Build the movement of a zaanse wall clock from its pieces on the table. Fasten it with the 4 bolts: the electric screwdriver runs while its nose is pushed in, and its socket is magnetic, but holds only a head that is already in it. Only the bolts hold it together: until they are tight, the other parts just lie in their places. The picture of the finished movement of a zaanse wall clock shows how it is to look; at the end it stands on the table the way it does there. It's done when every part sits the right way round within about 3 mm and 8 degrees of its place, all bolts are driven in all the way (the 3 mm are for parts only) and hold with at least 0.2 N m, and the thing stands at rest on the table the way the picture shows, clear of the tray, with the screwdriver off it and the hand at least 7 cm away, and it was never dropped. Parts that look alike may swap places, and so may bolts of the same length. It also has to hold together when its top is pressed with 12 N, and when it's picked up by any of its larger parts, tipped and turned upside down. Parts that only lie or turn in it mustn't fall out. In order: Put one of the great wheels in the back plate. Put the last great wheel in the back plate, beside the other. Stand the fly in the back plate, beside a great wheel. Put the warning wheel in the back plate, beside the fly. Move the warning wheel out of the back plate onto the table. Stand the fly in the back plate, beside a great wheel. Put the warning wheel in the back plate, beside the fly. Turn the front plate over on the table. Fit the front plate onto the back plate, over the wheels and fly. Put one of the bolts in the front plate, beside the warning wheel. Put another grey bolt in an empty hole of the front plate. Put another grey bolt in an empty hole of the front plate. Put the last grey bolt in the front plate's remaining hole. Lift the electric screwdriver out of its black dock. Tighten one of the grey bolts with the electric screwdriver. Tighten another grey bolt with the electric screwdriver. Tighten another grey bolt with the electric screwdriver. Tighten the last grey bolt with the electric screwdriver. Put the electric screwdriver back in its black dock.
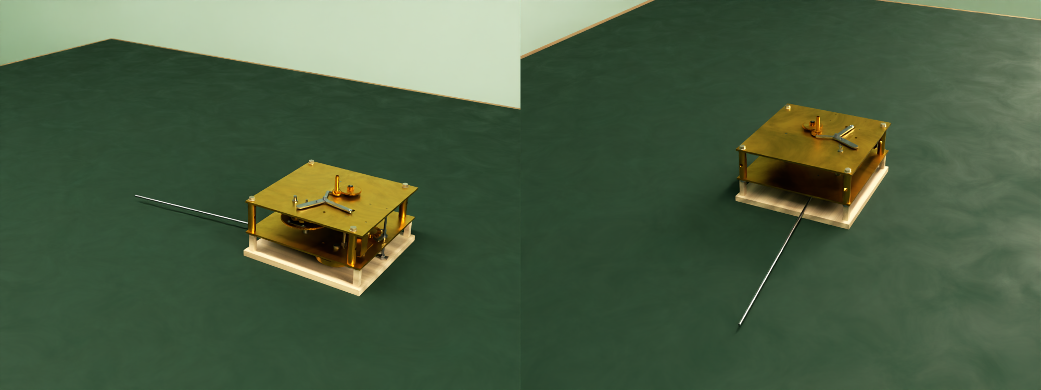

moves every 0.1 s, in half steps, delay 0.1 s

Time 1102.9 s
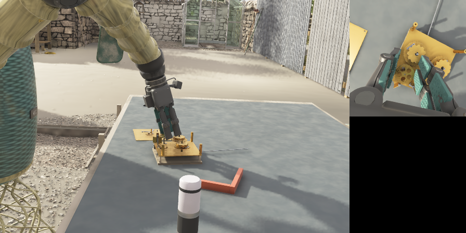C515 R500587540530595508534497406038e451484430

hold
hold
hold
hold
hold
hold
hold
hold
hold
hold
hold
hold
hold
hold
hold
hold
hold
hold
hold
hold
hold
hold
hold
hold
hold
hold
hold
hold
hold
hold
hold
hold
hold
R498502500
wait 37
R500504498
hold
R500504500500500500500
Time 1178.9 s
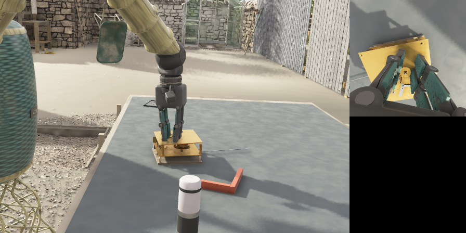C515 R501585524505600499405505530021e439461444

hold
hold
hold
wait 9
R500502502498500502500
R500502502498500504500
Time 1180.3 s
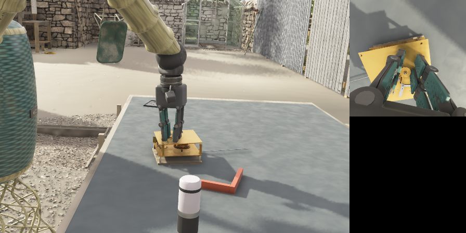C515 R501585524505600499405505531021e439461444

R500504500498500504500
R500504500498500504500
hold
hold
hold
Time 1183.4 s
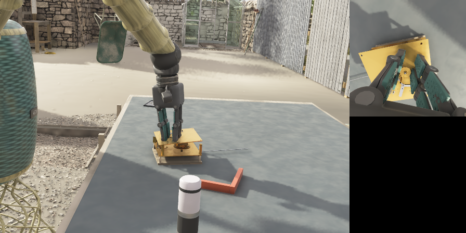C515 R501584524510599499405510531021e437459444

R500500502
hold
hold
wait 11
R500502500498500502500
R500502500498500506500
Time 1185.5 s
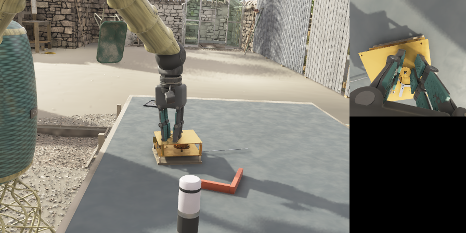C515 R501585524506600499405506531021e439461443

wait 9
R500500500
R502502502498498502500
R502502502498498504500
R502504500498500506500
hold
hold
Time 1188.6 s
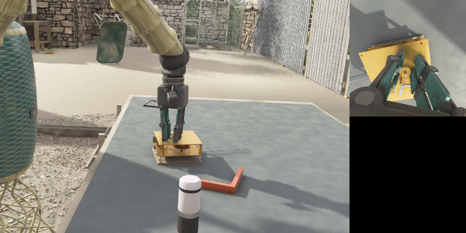C515 R501585524504600499405504530021e439462444

hold
R498500500500498496500
R498500500499500492500
R498498500501500490500
R498498500501500490500
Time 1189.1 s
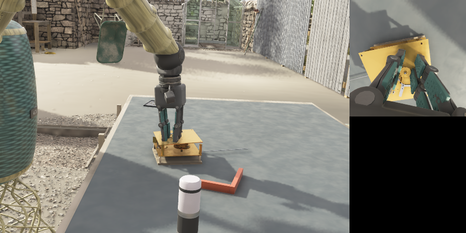C515 R501585524508600499405508529021e438460444

R498498500501502490500
R498498498499502492500
R498500500500502496500
R500500500
R500500500500500498500
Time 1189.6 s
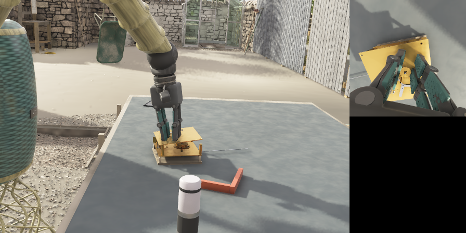C515 R501584524515599500406514531021e435457445

hold
hold
hold
hold
hold
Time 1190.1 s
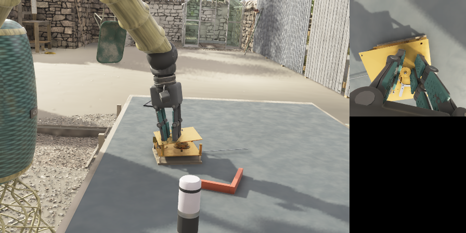C515 R501584524515599500406514531021e435457445

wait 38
R500502500500502500500
R500502500500502502500
R500502502500502502500
R502502502500500502500
R502502502498498502500
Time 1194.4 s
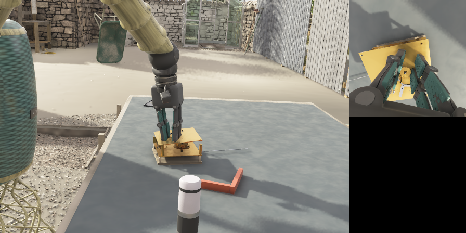C515 R501584524513599500406512532021e435457445

Re508508497
hold
R500502500500500498500
hold
hold
hold
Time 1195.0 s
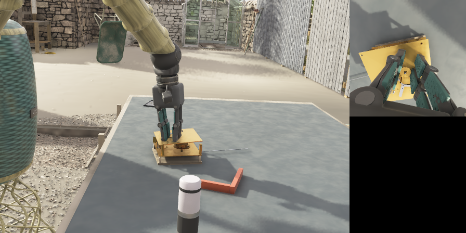C515 R501585524511599500405511531021e437459443

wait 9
R500502502500500502500
R502502502498500506500
R502502502498500506500
R500500502
R500500502500500500500
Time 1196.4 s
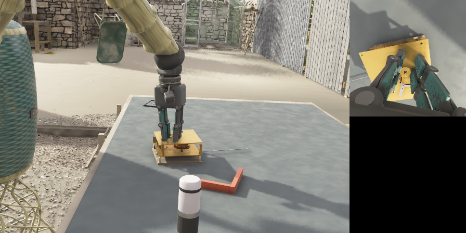C515 R501585524507600499405507531021e439461443

hold
hold
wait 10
R500500500500500500500
R500502500498502504500
R502502500
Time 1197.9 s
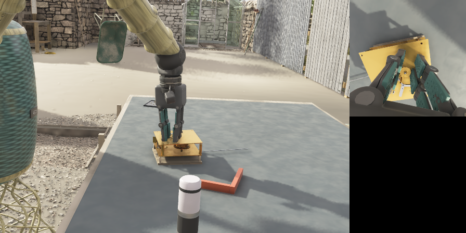C515 R501585524506600499405506531021e439461443

R502502500498500504500
hold
R500502500498500500500
hold
hold
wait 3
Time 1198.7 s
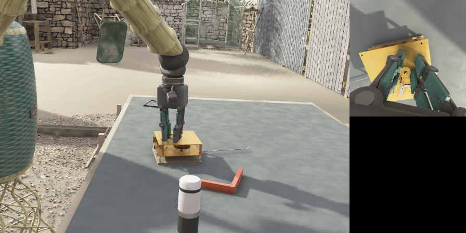C515 R501585524502600499405503531021e440462443

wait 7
R500500502498498498500
R500500502498498494500
R498498504499496492500
R500500502500498494500
R500500502500500496500
R500500502500500494500
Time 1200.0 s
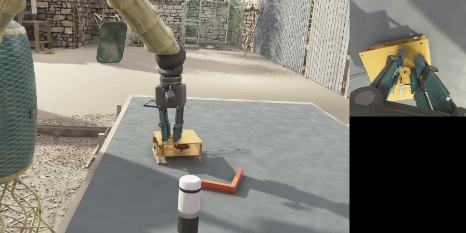C515 R501585524506600499405506529021e439461444

R498498502501500492500
R498498500501500490500
R498498500501502492500
R498498500502504494500
R500500498500506496500
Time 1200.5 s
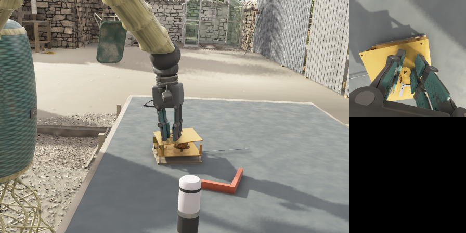C515 R501584524513599500405512530021e436458444

R500500500
R500502500500502502500
R502502502500500502500
R502502502498498502500
hold
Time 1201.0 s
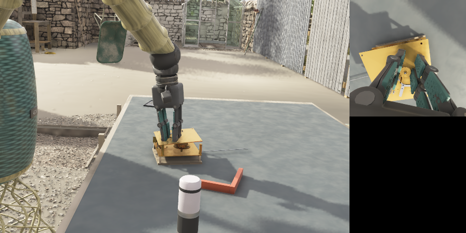C515 R501585524511599500406511532021e436458444

hold
hold
hold
hold
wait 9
R500502500500500502500
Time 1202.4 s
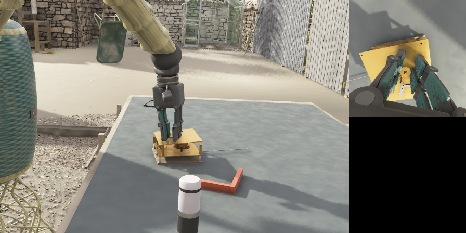C515 R501585524511599499405510531021e437459445

R500502502498500506500
hold
hold
hold
hold
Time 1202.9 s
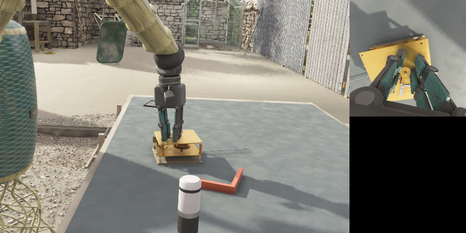C515 R501585524508600499405508531021e438460445

R500500500
hold
hold
R500500500500500500500
hold
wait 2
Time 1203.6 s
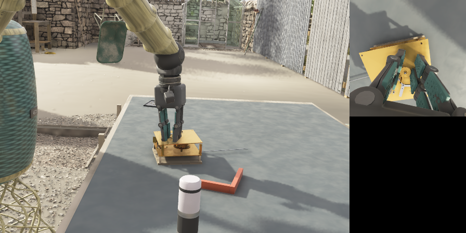C515 R501585524507600499405507531021e438460444

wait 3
R500500500500500500500
R500502500498500504500
hold
R502502502498500504500
R500502502498500504500
hold
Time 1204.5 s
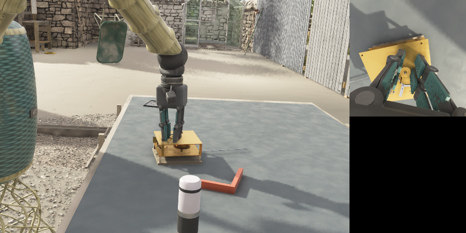C515 R501585524503600498405503531021e440461444

hold
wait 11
R500502500498500498500
R500500500500498494500
R498498502499498492500
R498500502500498494500
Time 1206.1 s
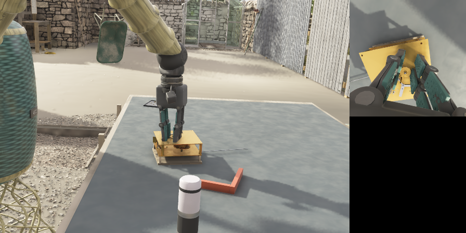C515 R501585524506600499405506530021e439460444

R500500500500498496500
R498500500500500494500
R498498500499500492500
R498498500501500492500e492494501
R498498500501500492500
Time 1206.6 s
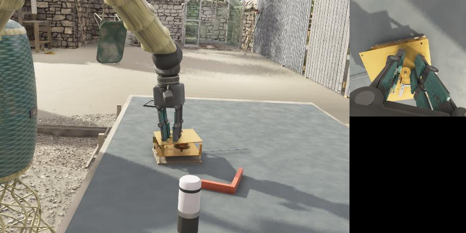C515 R501585524510599499405510530021e437459445

R498500498501504492500
R498500498500506496500
hold
R500502500498500502500
R500502502
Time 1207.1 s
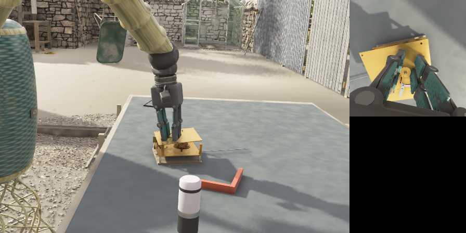C515 R501584524513599499406513532021e435457445

R502502502498498502500
hold
hold
hold
hold
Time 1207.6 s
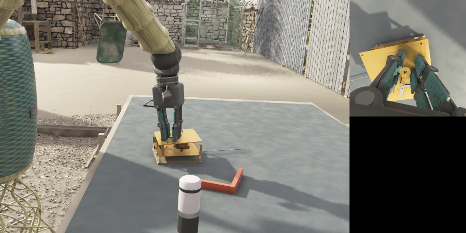C515 R501585524511599499406511531021e437458445

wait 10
R500500500500500500500
R500502502498500504500
R500502502498500506500
hold
hold
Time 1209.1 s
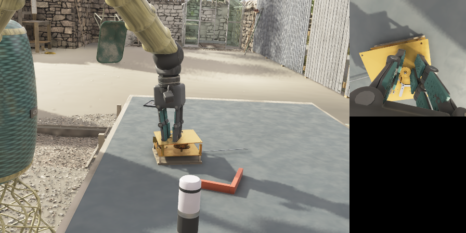C515 R501585524508600499405508531021e438459445

hold
hold
hold
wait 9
R500500502498500502500
R502502502498500504500
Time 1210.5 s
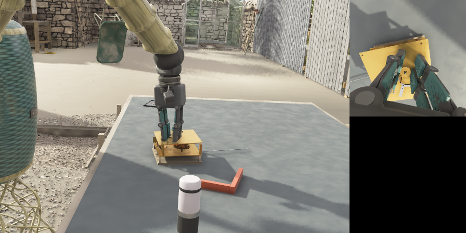C515 R501585524508600499405508531021e438459445

R502502502498500506500
R502502500498500504500
hold
hold
hold
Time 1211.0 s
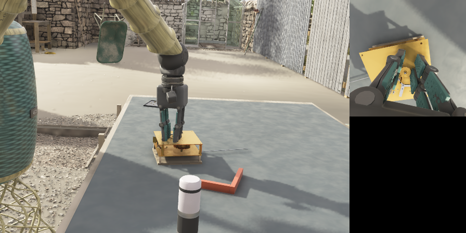C515 R501585524503600498405504531021e440461444

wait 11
R500500502
R498500502500498494500
R498498502499496492500
R498498502500498494500
R500500502500500496500e498498502
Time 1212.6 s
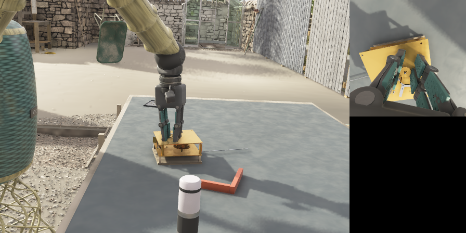C515 R501585524507600498405507529021e439460445

R498500500500500494500
R498498500501500492500
R498498502501500490500
R498498500501500490500
R498498500501504492500
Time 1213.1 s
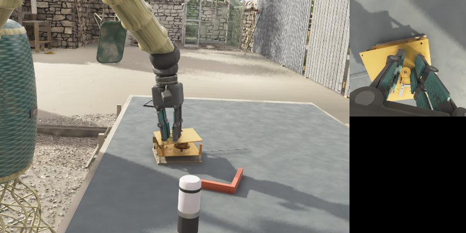C515 R501584524513599499405513530021e436458445

R498498500502504494500
hold
hold
hold
hold
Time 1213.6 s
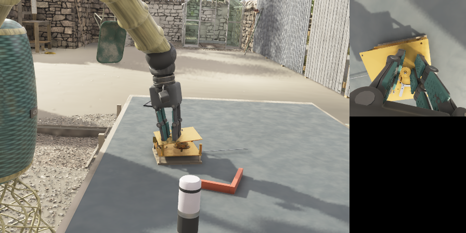C515 R501584524517599500406516531021e434456446

hold
hold
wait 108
R500500500
R500500500502500496500
hold
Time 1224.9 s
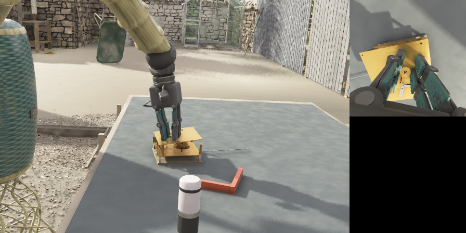C515 R501584524516599500406516531021e434456446

R502502500500498498500
R502502502
R502500502500498498500
R502500502500496496500
R502500502500496498500
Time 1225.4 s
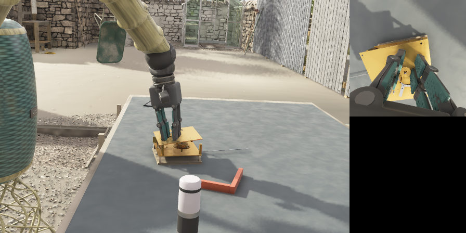C515 R501584524517599501406516530021e434456445

hold
hold
R500500500
hold
hold
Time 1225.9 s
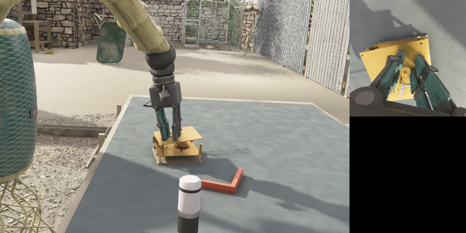C515 R501584524517598501405517528021e434456445

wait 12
R500496500
R500492500
R500488500
R500486500e497502492
R500490500
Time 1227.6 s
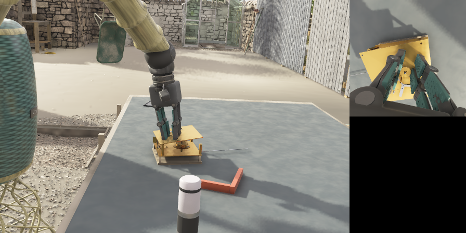C515 R501583524518598501406517528021e433456445

R500492500
R500494502
hold
hold
hold
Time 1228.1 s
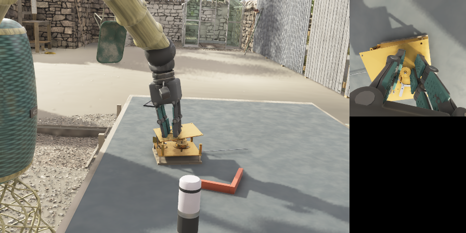C515 R501581524518598501406517528021e433456444

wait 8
R498496504
R497496510
R495494520500500502500
R494492532500500504500
R491492543500502506500
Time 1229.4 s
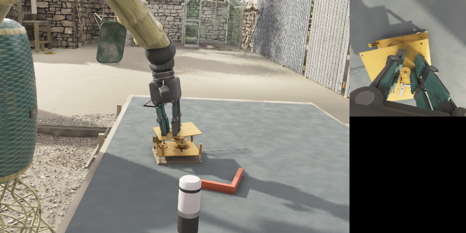C515 R500581528517599501405516528021e434455446

R487492549498502506500e517500535
R488490553498502506500
R490490555500502506500
R488490555500502506500
R488490553500502506500
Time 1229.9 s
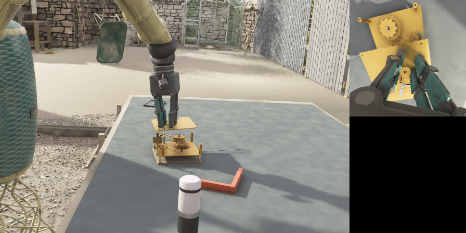C515 R497579542511599499405510530021e438455456

R489488549500502506500e516504531
R491490543500502506500
R492492533
R493496521500500502500
R497496510
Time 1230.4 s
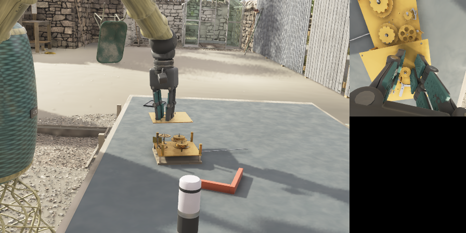C515 R495577553506600498405506531021e442455465

hold
R500498502
hold
hold
hold
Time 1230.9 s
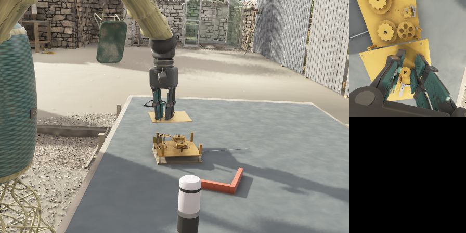C515 R495577554505600498405506531021e442455466

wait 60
R500496500
R500492500
R498486500
R498480500
R500476500
R500474500
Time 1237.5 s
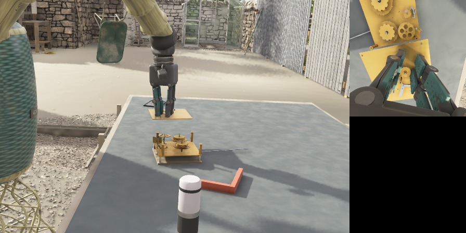C515 R495574554506600498405506531021e441454465

R500474500e493498490
R500480502
R500490500
hold
hold
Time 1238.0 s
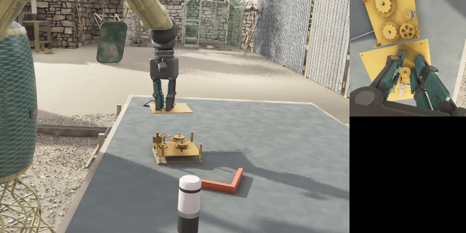C515 R495569554505600498405506531021e439453464

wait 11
R498498502
R495504510
R487514519
R478526532
R471534544
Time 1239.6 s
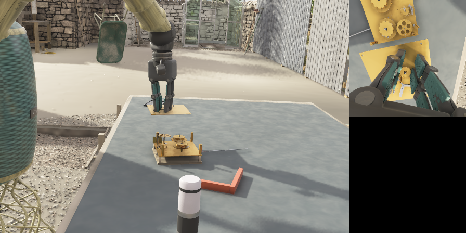C515 R493572557505600498405506531021e440453466

R464542555e518504557
R460546559
R464550553
R467552544
R476554534
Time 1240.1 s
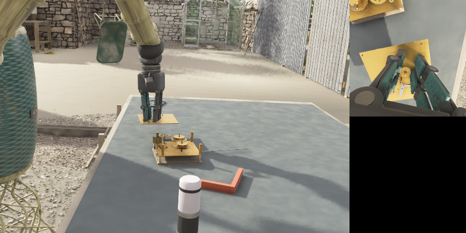C515 R483585571505600498405506531021e444453482

R484552523e521518543
R491542513
R496530504
R498518500500500500500
R500512500
